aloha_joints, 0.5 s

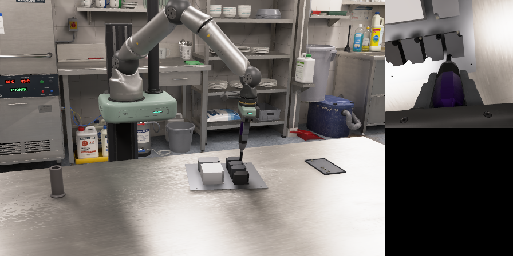R joints -28 50 14 86 -12 50 -27, 492 359 147, -7 -2 -100, -96 28 6, 31. Torso joints 583. Base. Camera 1755 -285 595, -90 31 -29, 32 95 2
[-0.494, 0.866, 0.252, 1.502, -0.214, 0.872, -0.475, 0.28, 0.583, 0.000, 0.000, 0.000]

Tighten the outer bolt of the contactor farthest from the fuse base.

[-0.570, 0.861, 0.142, 1.505, -0.117, 0.860, -0.100, 0.19, 0.583, 0.000, 0.000, 0.000]
